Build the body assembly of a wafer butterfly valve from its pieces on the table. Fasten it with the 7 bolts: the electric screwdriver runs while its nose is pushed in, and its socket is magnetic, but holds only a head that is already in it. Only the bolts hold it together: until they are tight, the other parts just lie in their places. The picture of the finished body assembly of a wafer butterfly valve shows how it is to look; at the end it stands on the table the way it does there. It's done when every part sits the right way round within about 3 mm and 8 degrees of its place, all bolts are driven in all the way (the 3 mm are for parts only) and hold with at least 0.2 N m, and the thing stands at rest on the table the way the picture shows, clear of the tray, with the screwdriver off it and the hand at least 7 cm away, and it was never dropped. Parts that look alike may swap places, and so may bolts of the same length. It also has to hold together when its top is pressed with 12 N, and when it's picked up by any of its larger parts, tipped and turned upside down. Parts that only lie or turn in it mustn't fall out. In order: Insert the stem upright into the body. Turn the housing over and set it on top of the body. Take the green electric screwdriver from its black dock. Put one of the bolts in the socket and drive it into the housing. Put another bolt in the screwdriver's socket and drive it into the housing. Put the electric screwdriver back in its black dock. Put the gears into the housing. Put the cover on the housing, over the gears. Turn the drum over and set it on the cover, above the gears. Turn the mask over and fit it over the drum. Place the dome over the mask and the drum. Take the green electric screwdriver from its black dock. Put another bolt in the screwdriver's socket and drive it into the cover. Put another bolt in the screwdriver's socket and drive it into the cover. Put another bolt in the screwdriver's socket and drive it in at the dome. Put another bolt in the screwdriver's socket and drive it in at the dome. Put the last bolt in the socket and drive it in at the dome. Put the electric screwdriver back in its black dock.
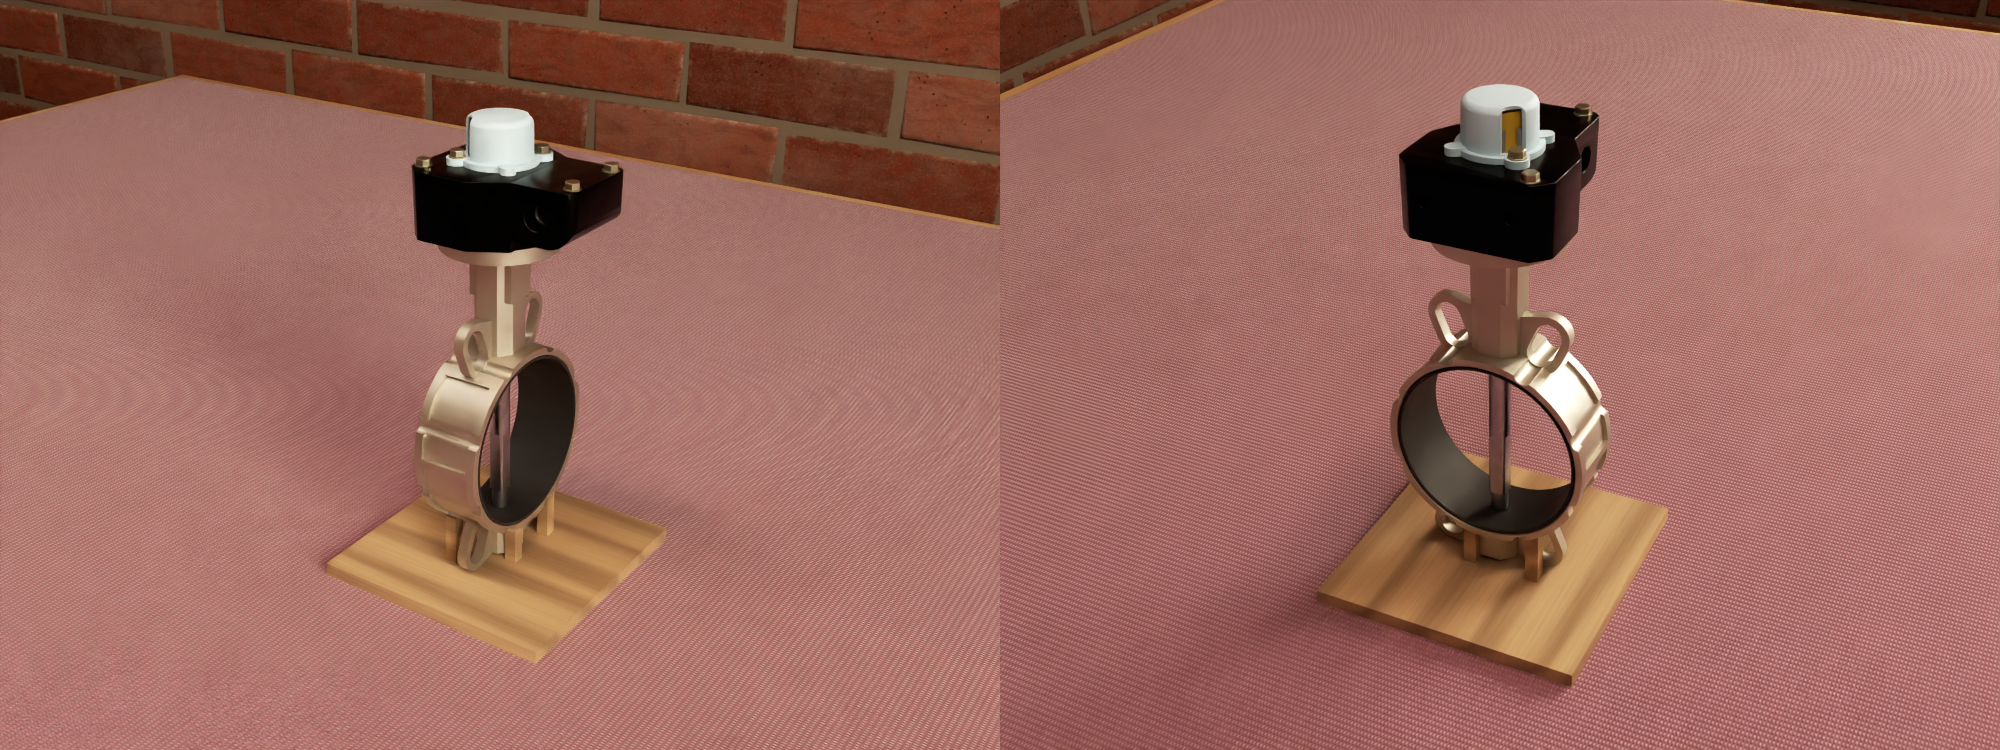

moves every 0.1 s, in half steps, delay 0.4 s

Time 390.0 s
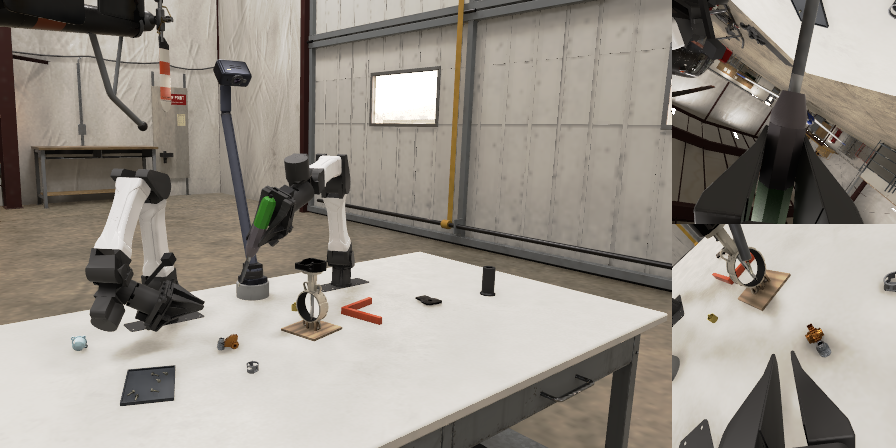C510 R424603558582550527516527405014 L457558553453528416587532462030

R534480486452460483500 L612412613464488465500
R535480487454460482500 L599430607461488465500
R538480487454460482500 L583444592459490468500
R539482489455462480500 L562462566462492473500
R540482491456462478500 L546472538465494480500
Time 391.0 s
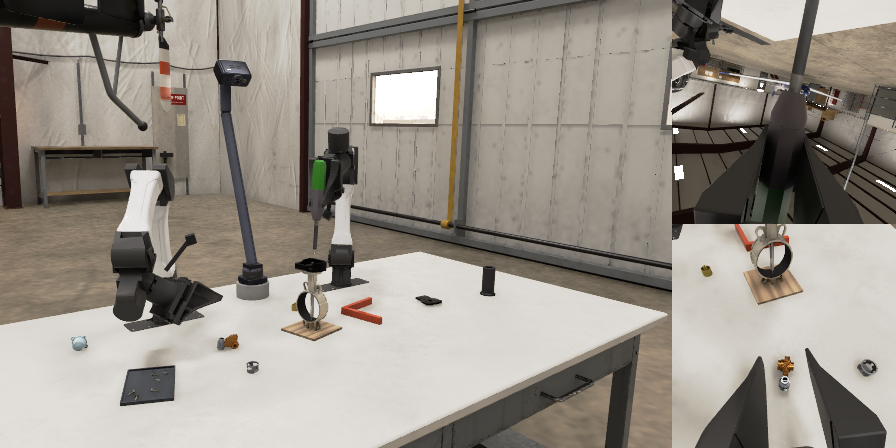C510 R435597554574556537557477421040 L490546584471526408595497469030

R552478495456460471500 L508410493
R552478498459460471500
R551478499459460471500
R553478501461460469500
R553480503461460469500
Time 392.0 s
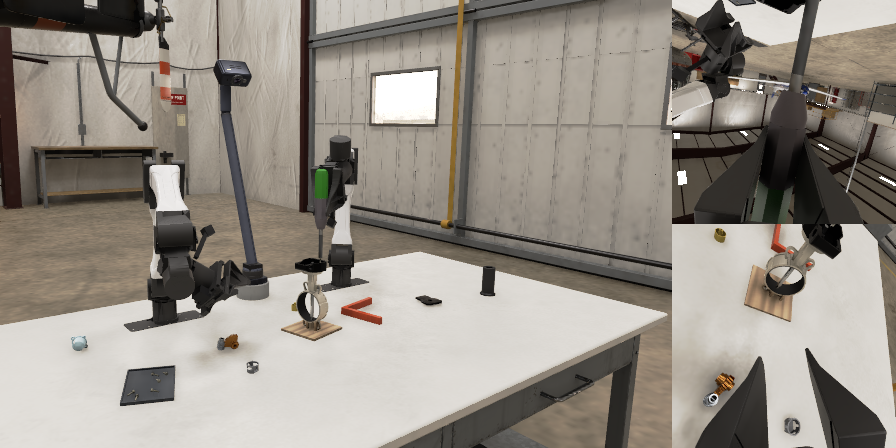C510 R450591555569558543572436472040 L492550584472526408595493469030

R559478513464458465500
R561476517464458465500
R561474519465458463500
R561474522465458463500
R563472526468458463500
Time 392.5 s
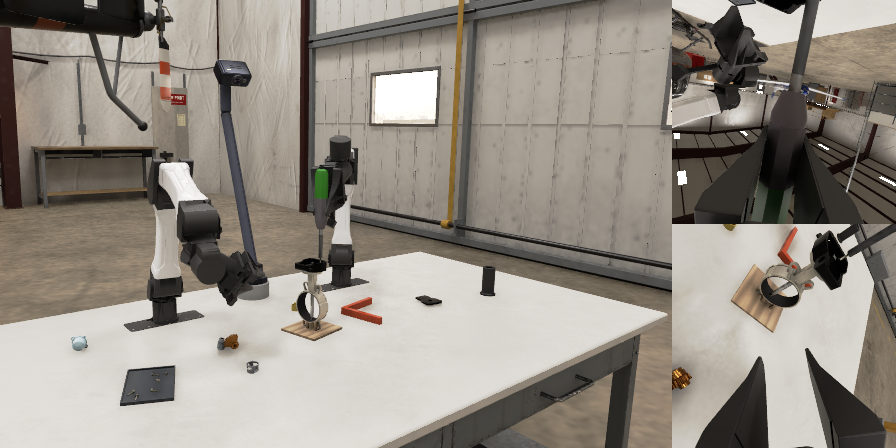C510 R458587558567558547565424503040 L492550584472526408595493469030

R565472528468458463500
R564472529469458461500
R562474531469460461500
R559474531471460462500
R554478529473462464500
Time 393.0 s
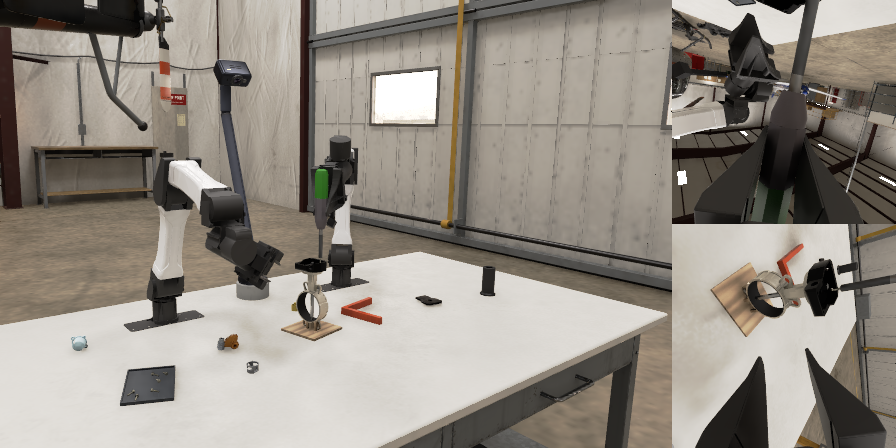C510 R467583562565557551547418532040 L492550584472526408595493469030

R549480525477466467500
R539486518484474472500
R530492511489482479500
R522496504494488485500
hold
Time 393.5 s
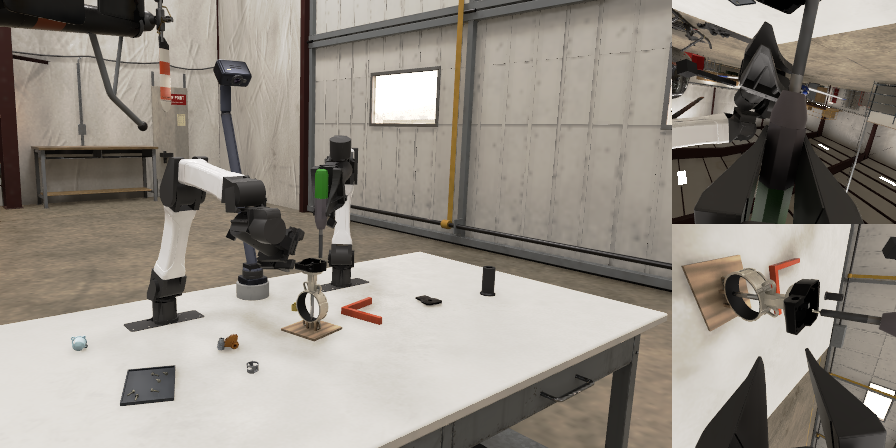C510 R476578569563555555523419554040 L492550584472526408595493469030

hold
hold
hold
hold
hold
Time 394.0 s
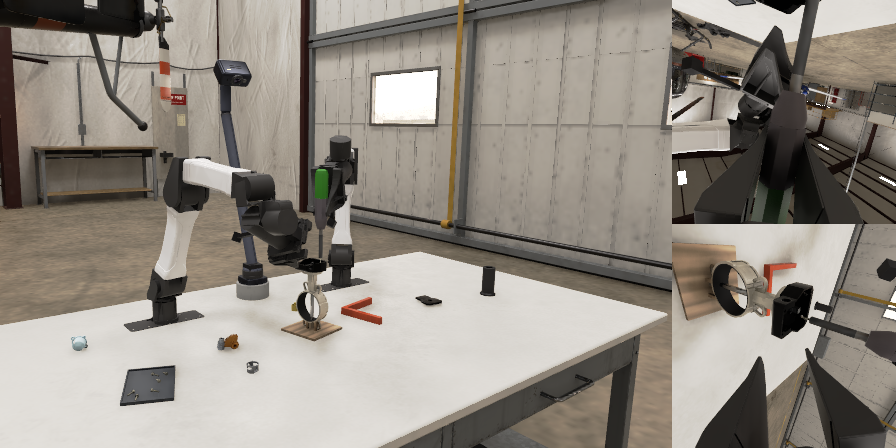C510 R480577571562554558510422562040 L492550584472526408595493469030

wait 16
L507418498
hold
hold
hold
hold
hold
hold
hold
hold
hold
hold
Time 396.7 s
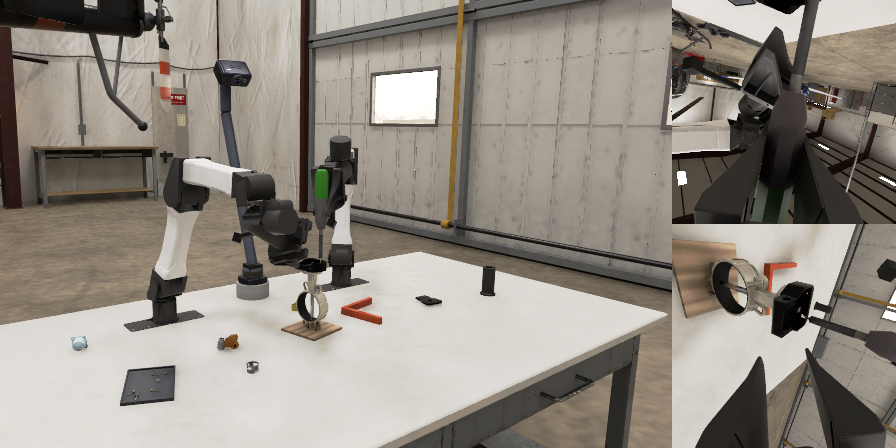C510 R480577571562554558509422563040 L492550584472526408595493469030

hold
hold
hold
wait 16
L506426495470500499500
L505448486479500501500
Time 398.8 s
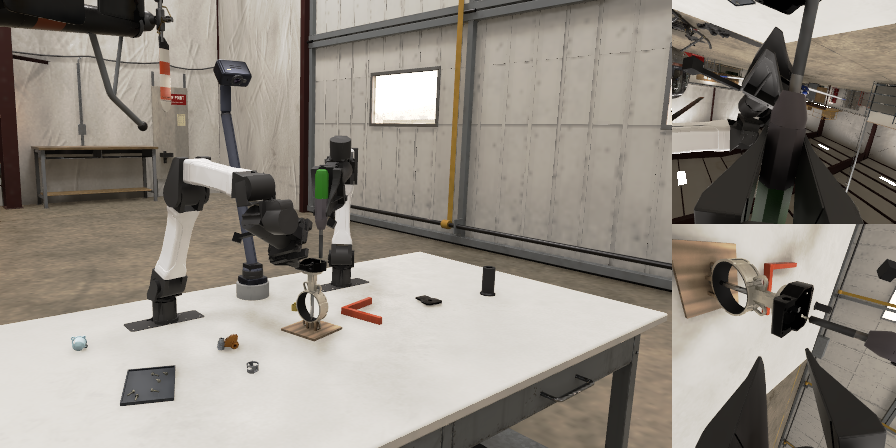C510 R480577571562554558509422563040 L492550584472526408595493469030

L505466481484500501500
L505472481486500502500
L503478480487500500500
L503480480489500501500
L502480481
L501478483487502500500
L497480485489502501500
L497480485
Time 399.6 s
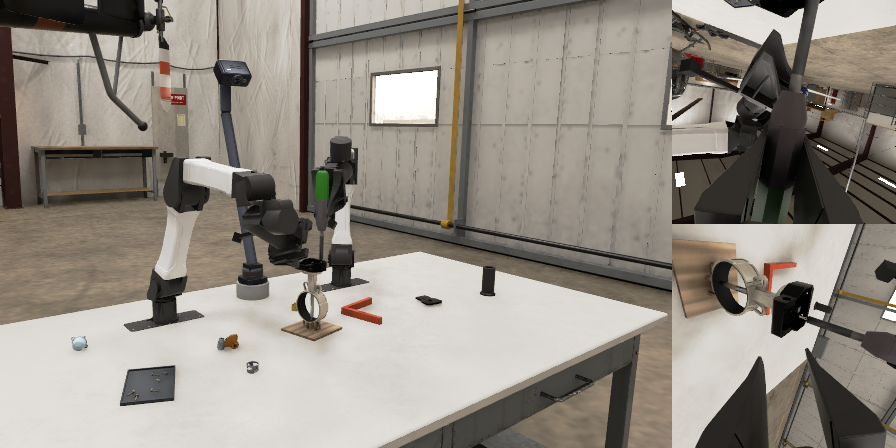C510 R480577571562554558509422563040 L492552584472527408595494469030

L498480486
L497478488
hold
hold
hold
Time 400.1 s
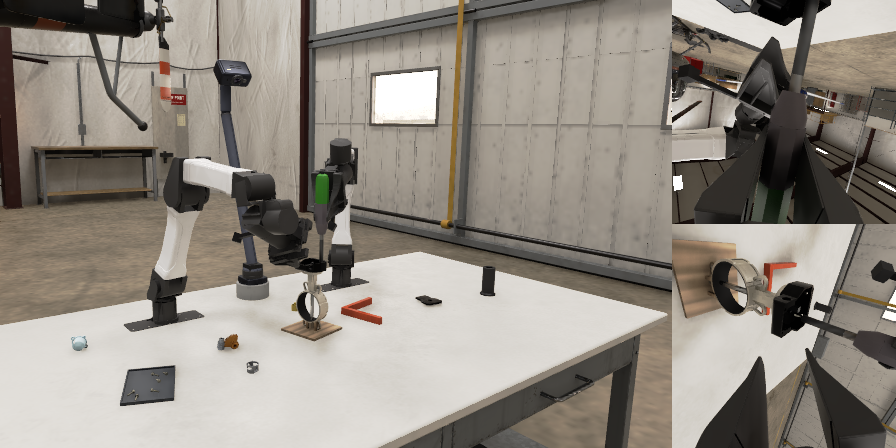C510 R480577571562554558509422563040 L492553583472529409595494469030

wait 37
L496470492486502502500
L492450501480502502500
L488436506476504502500
L488434509
L489436507
L489440507478504503500
L488442509
L489446507
L489446507
L489446507480504502500
hold
hold
hold
hold
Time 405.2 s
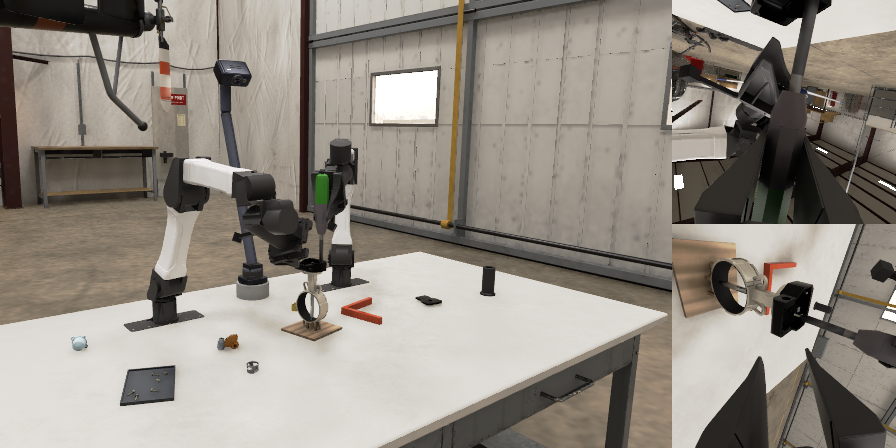C510 R480577571562553558509423563040 L492553584471528408595494468030

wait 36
L493442499478502503500
L497430490476502502500
L504422482473500502500
L503422480
hold
L499426479474502500500
L498428480
L498428480476502502500
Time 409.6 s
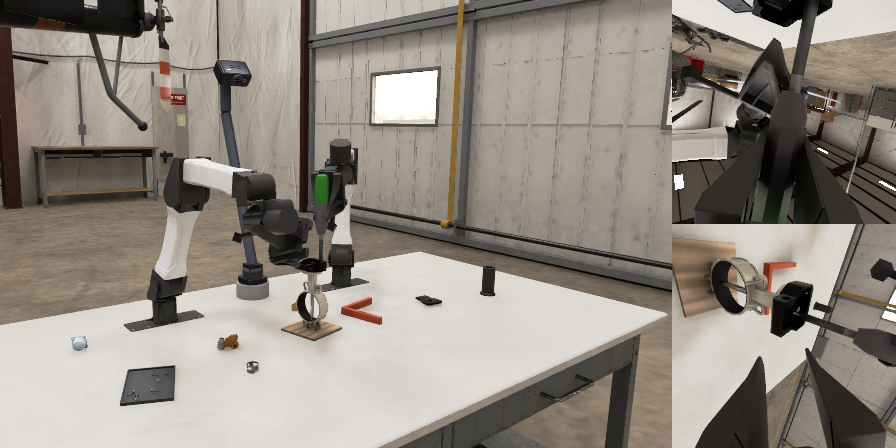C510 R480577571562553558509423563040 L492553584472528408595494469030

L499428482
hold
hold
hold
hold
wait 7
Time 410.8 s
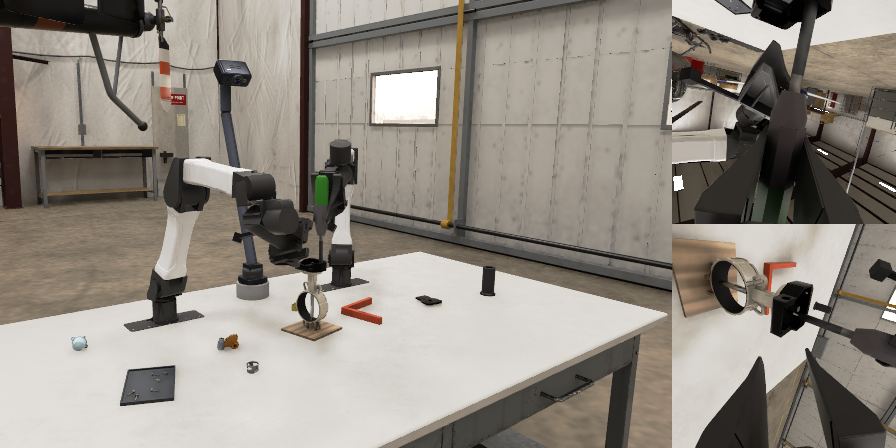C510 R480577571562553558508423563040 L492554583472529409595494469030

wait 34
R506498502498498496460 L497436488477502500500
R502496507494500498500 L494452498480504500500
R502492514486502495500 L494476505488506499500
R504486521477504487500 L494506511498506499500
R505476532468506480500 L495536519511506499500
R511462539459506471500 L495562526520504498500
R518458539454508462500 L497586536531504499500
R523468536453512456500 L501616544541502499500
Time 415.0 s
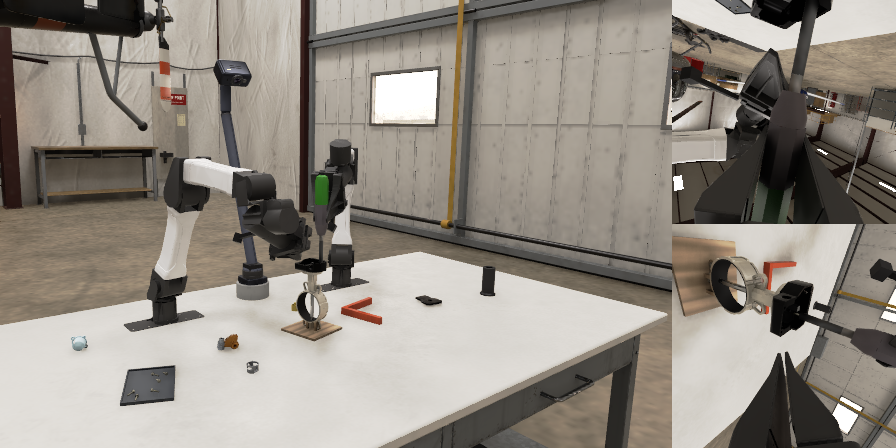C510 R480577571562553557508423563000 L492554583471529409595494469030

R524486531457514454500 L504642554554502499500
R526502525460518451500 L502666565565502498500
R526510522464518449500 L502676572571502497500
R524510518469518448500 L504676574572500498500
R523504516475516450500
